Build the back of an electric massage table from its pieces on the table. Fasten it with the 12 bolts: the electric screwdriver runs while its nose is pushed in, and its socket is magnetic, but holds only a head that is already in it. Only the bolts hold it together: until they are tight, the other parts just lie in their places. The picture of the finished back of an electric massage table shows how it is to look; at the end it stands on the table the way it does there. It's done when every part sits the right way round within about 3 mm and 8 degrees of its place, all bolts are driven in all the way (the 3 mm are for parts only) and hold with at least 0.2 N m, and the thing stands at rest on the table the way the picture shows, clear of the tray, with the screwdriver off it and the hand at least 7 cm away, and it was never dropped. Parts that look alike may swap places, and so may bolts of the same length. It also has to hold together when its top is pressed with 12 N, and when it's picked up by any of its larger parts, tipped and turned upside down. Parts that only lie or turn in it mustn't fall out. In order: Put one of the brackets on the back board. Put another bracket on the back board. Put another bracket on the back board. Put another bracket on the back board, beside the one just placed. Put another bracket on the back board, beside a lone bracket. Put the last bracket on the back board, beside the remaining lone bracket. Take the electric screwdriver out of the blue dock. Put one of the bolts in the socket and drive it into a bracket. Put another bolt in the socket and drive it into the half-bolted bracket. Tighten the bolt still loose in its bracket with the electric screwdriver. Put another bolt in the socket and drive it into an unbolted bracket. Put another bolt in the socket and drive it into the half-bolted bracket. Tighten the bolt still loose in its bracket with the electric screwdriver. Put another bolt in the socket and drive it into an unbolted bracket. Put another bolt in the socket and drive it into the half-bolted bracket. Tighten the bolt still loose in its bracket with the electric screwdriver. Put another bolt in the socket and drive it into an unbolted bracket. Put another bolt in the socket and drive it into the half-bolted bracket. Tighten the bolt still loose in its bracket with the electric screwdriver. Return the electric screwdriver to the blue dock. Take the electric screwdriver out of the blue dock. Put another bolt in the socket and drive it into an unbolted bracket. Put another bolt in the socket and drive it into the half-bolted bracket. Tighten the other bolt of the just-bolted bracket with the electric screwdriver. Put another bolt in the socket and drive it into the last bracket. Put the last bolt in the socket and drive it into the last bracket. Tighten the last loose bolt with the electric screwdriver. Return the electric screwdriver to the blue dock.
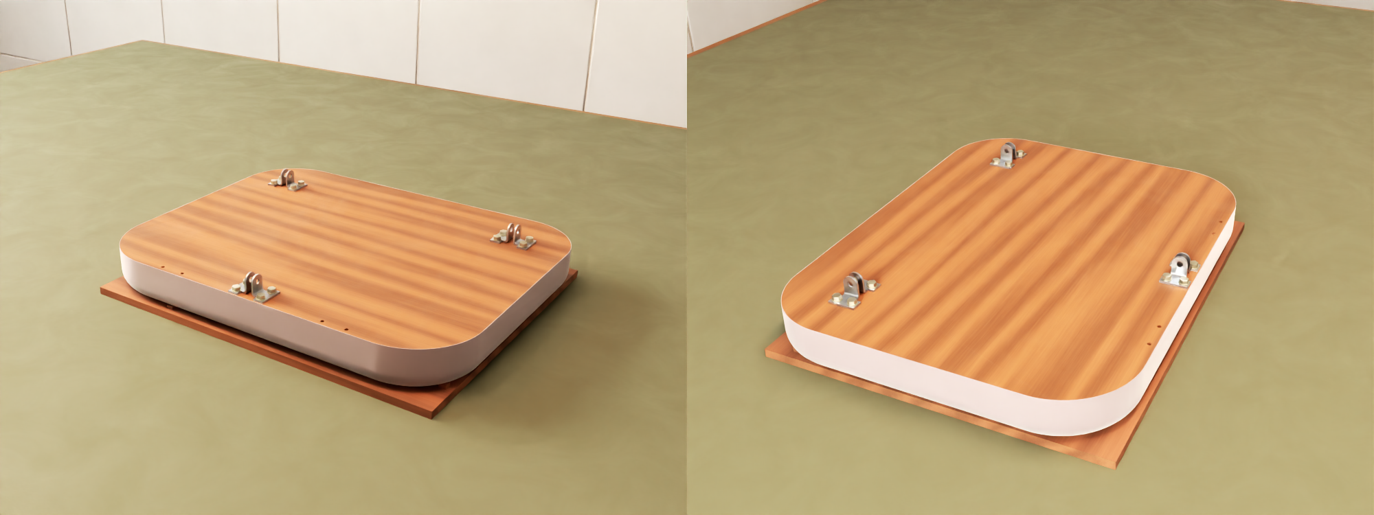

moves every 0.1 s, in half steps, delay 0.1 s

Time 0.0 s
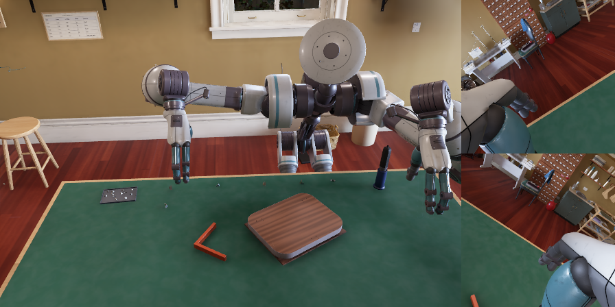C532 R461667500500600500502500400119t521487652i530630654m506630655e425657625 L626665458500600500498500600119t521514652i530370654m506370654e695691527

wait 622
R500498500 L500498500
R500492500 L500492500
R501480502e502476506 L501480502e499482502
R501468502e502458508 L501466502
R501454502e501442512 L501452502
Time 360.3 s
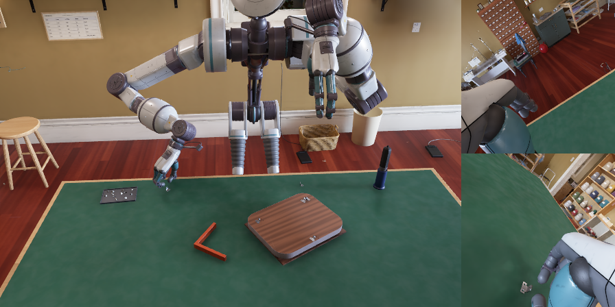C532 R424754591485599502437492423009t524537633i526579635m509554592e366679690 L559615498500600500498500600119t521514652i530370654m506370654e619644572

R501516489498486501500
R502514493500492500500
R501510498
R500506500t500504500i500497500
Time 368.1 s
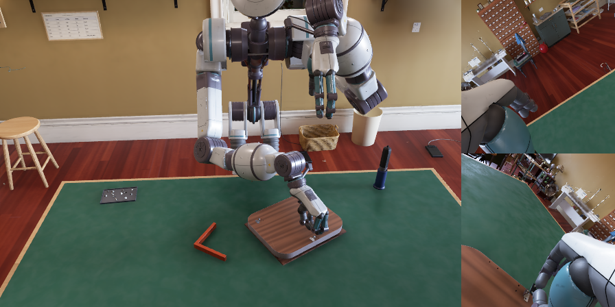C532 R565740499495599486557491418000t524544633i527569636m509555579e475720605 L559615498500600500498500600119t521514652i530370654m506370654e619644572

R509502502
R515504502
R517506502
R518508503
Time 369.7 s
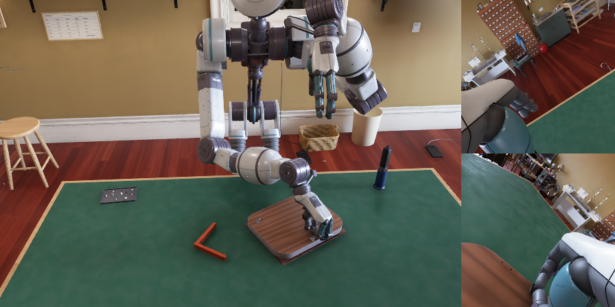C532 R570748500495599486557491418000t524544633i527569636m509555579e478722606 L559615498500600500498500600119t521514652i530370654m506370654e619644572

Rt500499500i500501500
hold
Rt500498500i500502500
Rt500497500i500504500m500499503
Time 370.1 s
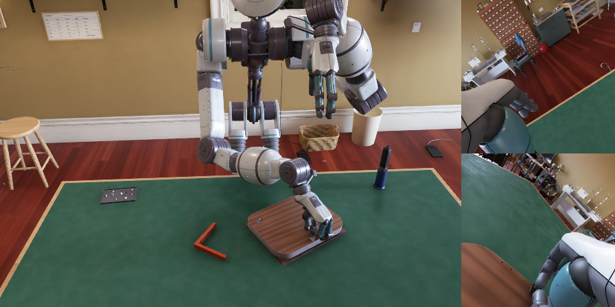C532 R570748500495599486557491418000t524543633i527570636m509555579e478722606 L559615498500600500498500600119t521514652i530370654m506370654e619644572

Rt500494500i499508499m500499507
Rt500494500i499508499m500498509
Rt500496500m500500508
Rt500499500m500501506
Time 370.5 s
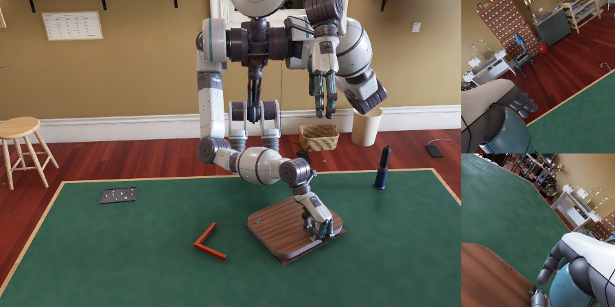C532 R570748500495599486557491418008t524537633i526578635m509553588e478722606 L559615498500600500498500600119t521514652i530370654m506370654e619644572

Rm500501504
hold
R500498500
R500494500
R498486499
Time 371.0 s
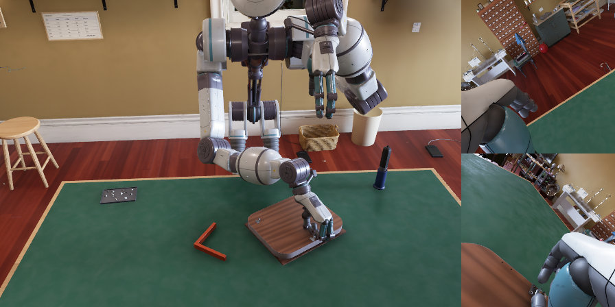C532 R570748500495599486557491418009t524537633i526579635m509554592e478722606 L559615498500600500498500600119t521514652i530370654m506370654e619644572

R491478498m500500501
R487472497
R483472498
R481478499
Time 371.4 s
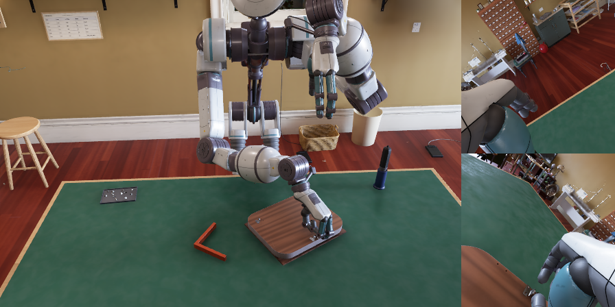C532 R568743500495599486557491418009t524537633i526579635m509554593e476721605 L559615498500600500498500600119t521514652i530370654m506370654e619644572

R483486498
R491492498
R496496499
hold
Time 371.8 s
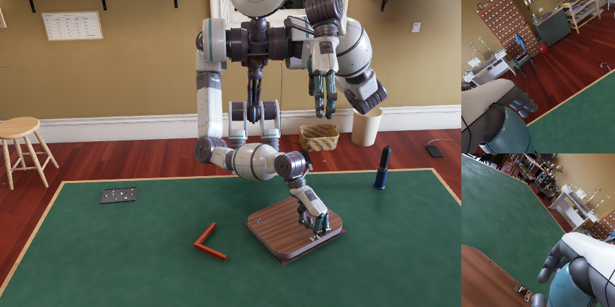C532 R565741499495599486557491418009t524537633i526579635m509554593e475720605 L559615498500600500498500600119t521514652i530370654m506370654e619644572

R500500500
hold
Re570532545
hold
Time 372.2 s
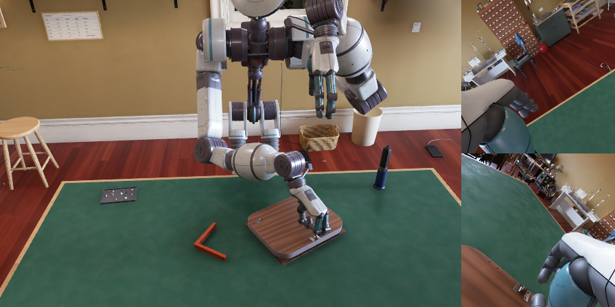C532 R565740499495599486557491418009t524537633i526579635m509554593e479722607 L559615498500600500498500600119t521514652i530370654m506370654e619644572

hold
hold
hold
hold
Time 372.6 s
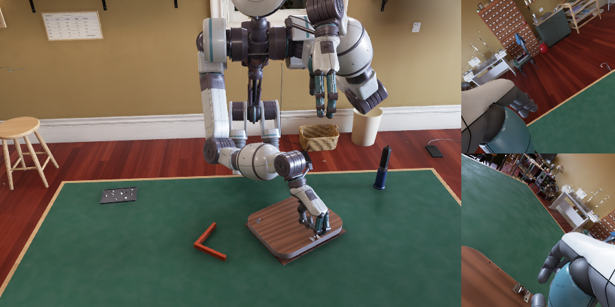C532 R565740499495599486557491418009t524537633i526579635m509554593e484724611 L559615498500600500498500600119t521514652i530370654m506370654e619644572

hold
hold
hold
hold
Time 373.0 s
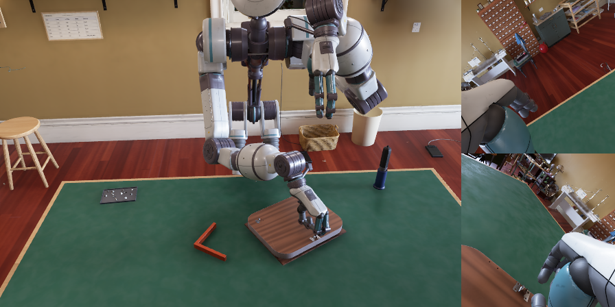C532 R565740499495599486557491418009t524537633i526579635m509554593e483724611 L559615498500600500498500600119t521514652i530370654m506370654e619644572

hold
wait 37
Li498500500m500512500
Li495500500m500542491
Li493500499m501566464
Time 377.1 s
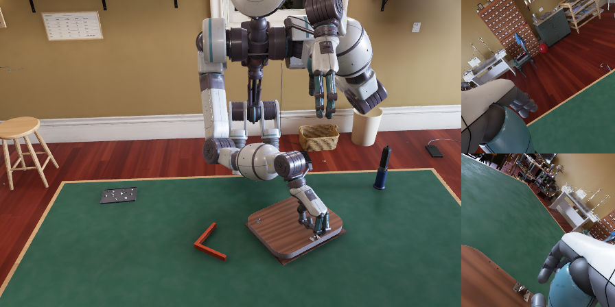C532 R565740499495599486557491418009t524537633i526579635m509554593e483725611 L559615498500600500498500600119t521514652i529370654m506373655e619644572

Li494500499m503557446
Lm501529456
Lm501508476
Lm501503491
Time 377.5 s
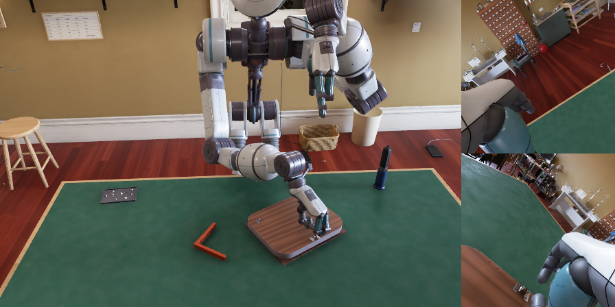C532 R565740499495599486557491418009t524537633i526579635m509554593e483725611 L559615498500600500498500600086t521514652i522371653m508444603e619644572

Lm500501495
hold
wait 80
R498498501
R490492503e484498494
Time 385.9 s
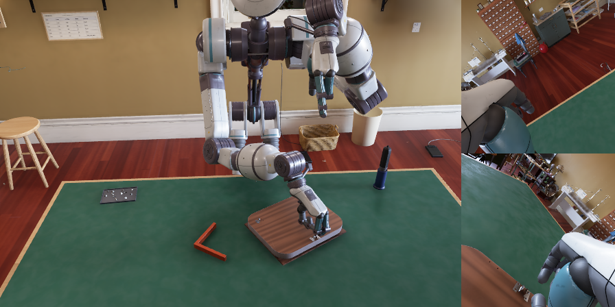C532 R565740499495599486557491418009t524537633i526579635m509554593e483725611 L559615498500600500498500600085t521514652i522371653m508446593e619644572

R477484508502502499500e461494488
R460474513502504499500e432486479
R441466518502506499500e404478475
R423460523504506499500e376466470
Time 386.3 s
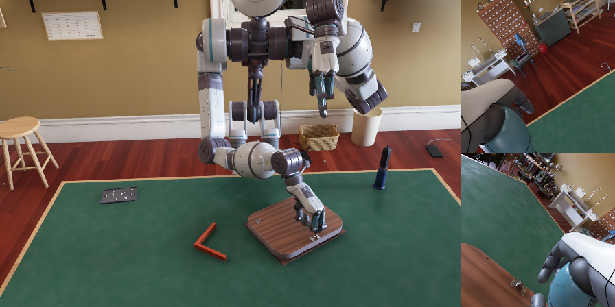C532 R560737502495599487555492417009t524537633i526579635m509554593e471722607 L559615498500600500498500600085t521514652i522371653m508446593e619644572

R410458529504506499500e379470483
R405458530505506496500
R407460532505506496500
R407462530506506498500
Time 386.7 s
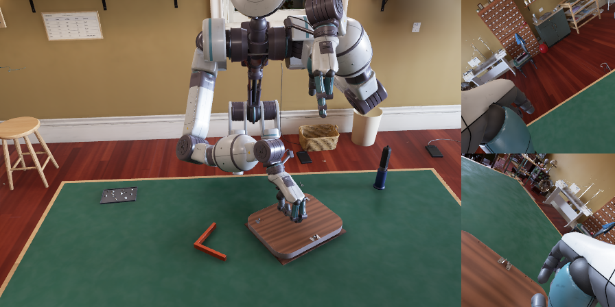C532 R542728507496599488551492415009t524537633i526579635m509554593e450719607 L559615498500600500498500600085t521514652i522371653m508446593e619644572

R406460528504506501500
R407462525504508501500e431488519
R408462527504508499500
R405460530504508499500
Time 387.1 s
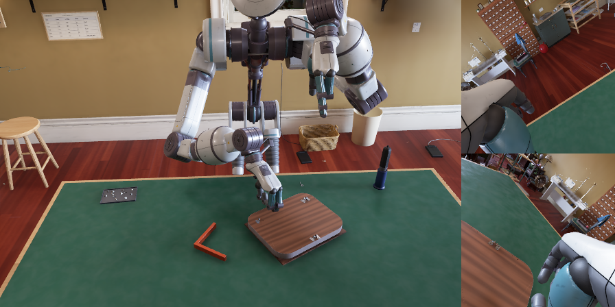C532 R523721513495599490547493412009t524537633i526579635m509554593e436717612 L559615498500600500498500600085t521514652i522371653m508446593e619644572

R403462533506506498500
R403462533506506498500
R401464531504506499500
R400462529504508499500e423474529
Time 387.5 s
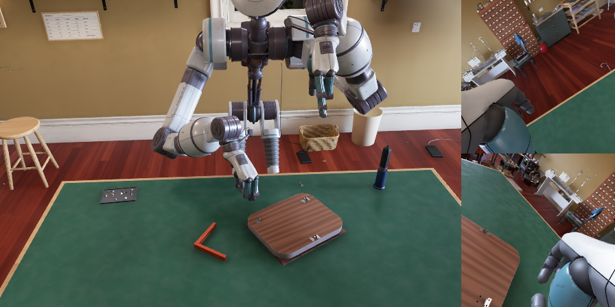C532 R506714519497600492544495410009t524537633i526579635m509554593e425716617 L559615498500600500498500600085t521514652i522371653m508446593e619644572

R402462527504508499500e416464527
R402460527504508499500
R403462531504506499500
R403462531504506499500
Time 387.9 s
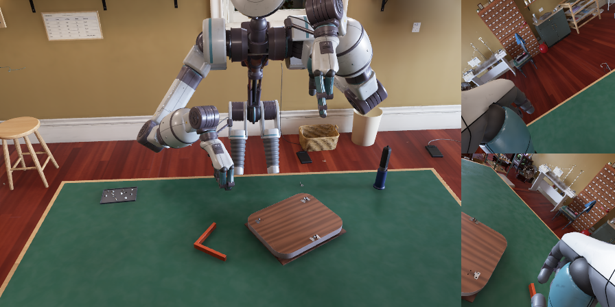C532 R484705526497600494538496408009t524537633i526579635m509554593e406709626 L559615498500600500498500600085t521514652i522371653m508446593e619644572

R403464531504508499500
R403464531504508499500
R403464533504508499500
R407466532504506499500
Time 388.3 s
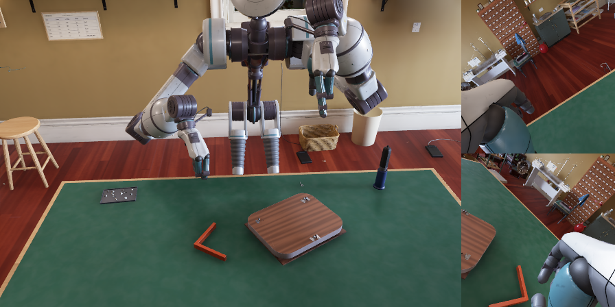C532 R467699532498600496534497406009t524537633i526579635m509554593e396704633 L559615498500600500498500600085t521514652i522371653m508446593e619644572

R409470531504506499500
R407472532504506499500
R403472533504508499500
R403474531504508499500e458470557
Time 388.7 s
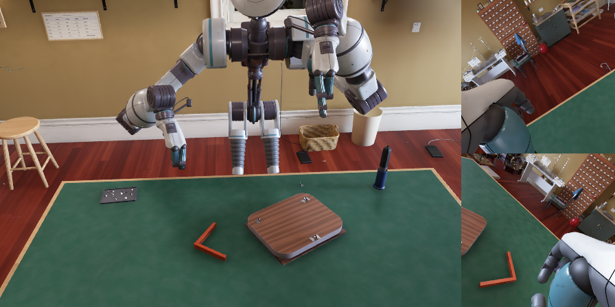C532 R448692538499600498530498405009t524537633i526579635m509554593e384697644 L559615498500600500498500600085t521514652i522371653m508446593e619644572

R404476528504508499500
R416482525504506499500
R431486521502504499500
R452492515502504499500
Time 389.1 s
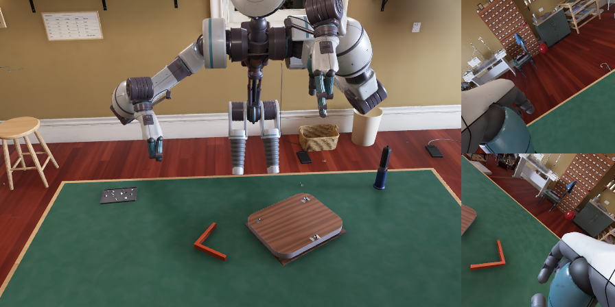C532 R427687545501600500525499403009t524537633i526579635m509554593e375691658 L559615498500600500498500600085t521514652i522371653m508446593e619644572

R469498508
R486500504
hold
R500500500
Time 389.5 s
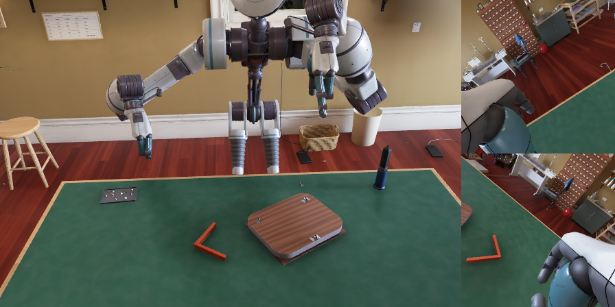C532 R421686547501600500523500403009t524537633i526579635m509554593e374690661 L559615498500600500498500600085t521514652i522371653m508446593e619644572

hold
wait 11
L500502500
L502508499
L504518499500502500500
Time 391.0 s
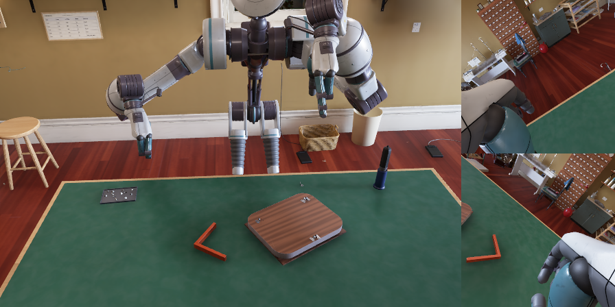C532 R421686547501600500523500403009t524537633i526579635m509554593e374690661 L559615498500600500498500600085t521514652i522371653m508446593e619644572

L506528498500504500500
L508536498500504500500
L510544497500504500500
L510552497500506500500
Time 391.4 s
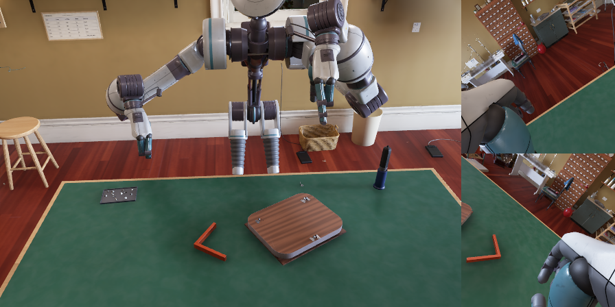C532 R421686547501600500523500403009t524537633i526579635m509554593e374690661 L560621497500600500501500600085t521514652i522371653m508446593e621648573

L512560499502508499500
L513568501502508499500
L514574505500510500500
L516582506500510500500
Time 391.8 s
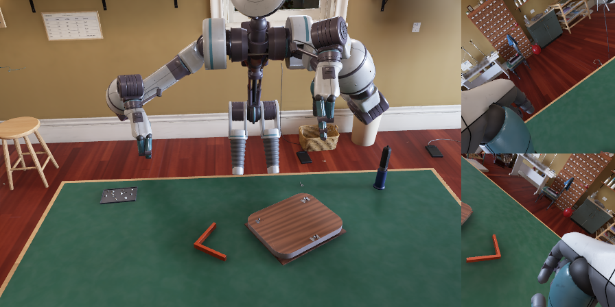C532 R421686547501600500523500403009t524537633i526579635m509554593e374690661 L562634497500600501506499600085t521514652i522371653m508446593e625657577

L517586510500510500500
L516592514501510502500
L515596519500512500500
L515600523502514499500
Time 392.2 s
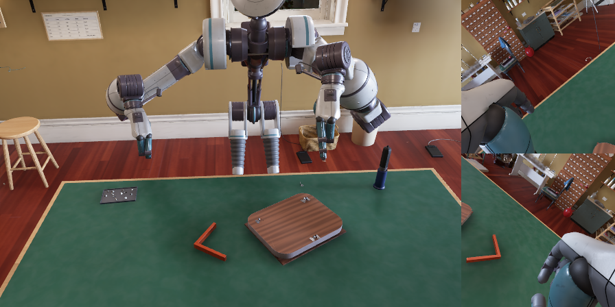C532 R421686547501600500523500403009t524537633i526579635m509554593e374690661 L566652500500600500514500599085t521514652i522371653m508446593e631670584

L516600527502514499500
L515602533500514500500
L515602539500514500500
L512602544500514500500e531566566
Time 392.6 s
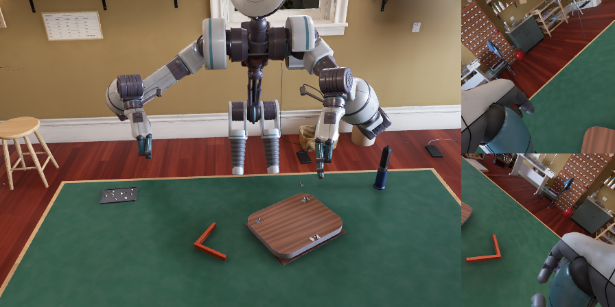C532 R421686547501600500523500403009t524537633i526579635m509554593e374690661 L569675507501600500525500597085t521514652i522371653m508446593e640687598

L511598549502514499500
L510598553502514499500
L509594556500516500500
L506592561500516500500
